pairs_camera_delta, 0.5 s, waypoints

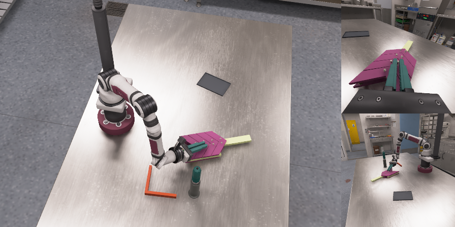R 144 138 1726, 78 -21 59, 56 67 -49, 6. Camera 1514, 1 -60 -80

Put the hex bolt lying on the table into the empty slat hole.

position x=+2 y=-5 z=-3 rotation rx=-0.6 ry=+0.5 rz=-0.4 grip=-6
